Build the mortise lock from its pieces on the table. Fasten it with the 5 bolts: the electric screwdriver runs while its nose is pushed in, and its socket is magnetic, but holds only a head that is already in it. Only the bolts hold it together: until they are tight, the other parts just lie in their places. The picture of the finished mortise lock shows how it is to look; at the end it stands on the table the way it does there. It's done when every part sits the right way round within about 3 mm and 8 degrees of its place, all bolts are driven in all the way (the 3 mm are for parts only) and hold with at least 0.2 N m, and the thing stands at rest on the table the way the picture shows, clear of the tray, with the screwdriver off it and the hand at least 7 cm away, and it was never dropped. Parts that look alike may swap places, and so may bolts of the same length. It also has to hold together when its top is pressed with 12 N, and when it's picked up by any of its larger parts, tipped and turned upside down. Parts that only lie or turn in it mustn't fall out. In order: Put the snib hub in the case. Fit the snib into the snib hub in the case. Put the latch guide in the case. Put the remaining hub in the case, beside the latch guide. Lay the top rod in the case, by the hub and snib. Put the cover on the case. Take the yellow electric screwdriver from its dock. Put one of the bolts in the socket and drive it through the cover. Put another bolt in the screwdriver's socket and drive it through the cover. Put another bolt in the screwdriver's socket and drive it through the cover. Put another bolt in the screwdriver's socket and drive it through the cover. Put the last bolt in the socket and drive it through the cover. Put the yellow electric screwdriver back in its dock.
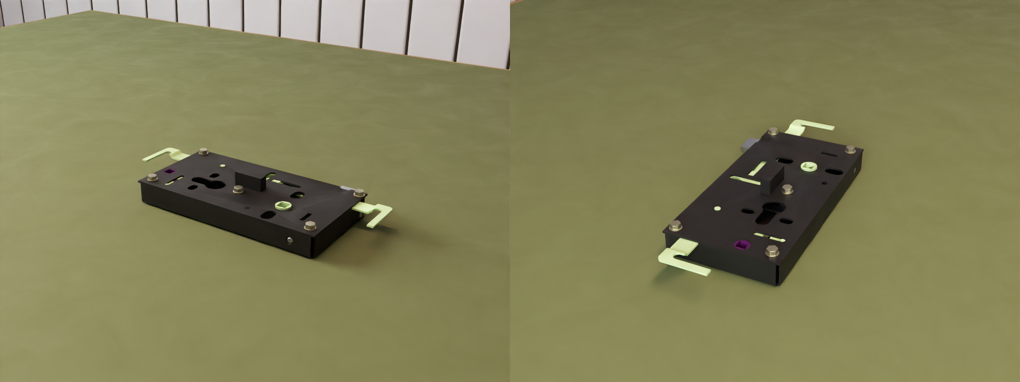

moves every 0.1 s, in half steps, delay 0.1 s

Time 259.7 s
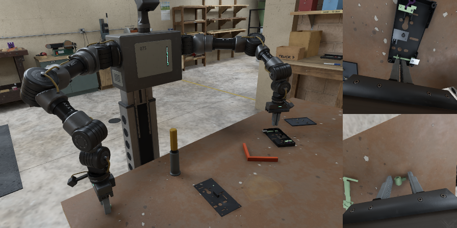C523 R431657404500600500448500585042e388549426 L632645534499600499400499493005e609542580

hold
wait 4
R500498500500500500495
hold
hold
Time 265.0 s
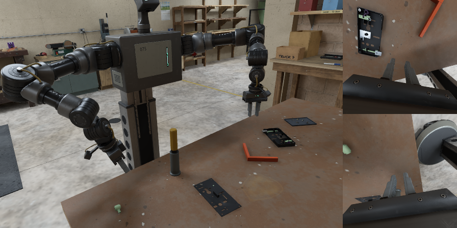C523 R446641446537591519450503587015e366548435 L592623521500600499400500490027e607528573

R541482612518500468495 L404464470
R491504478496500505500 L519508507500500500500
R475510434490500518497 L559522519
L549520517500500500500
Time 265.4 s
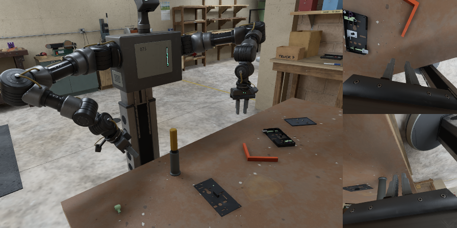C523 R448640452544587521451504587005e364549436 L585620519501600500401501489027e606528572

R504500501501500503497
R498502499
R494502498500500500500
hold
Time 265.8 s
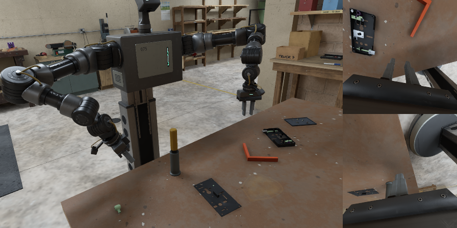C523 R448640451542588521451503587000e365549435 L587621519500600499400500490027e606528572

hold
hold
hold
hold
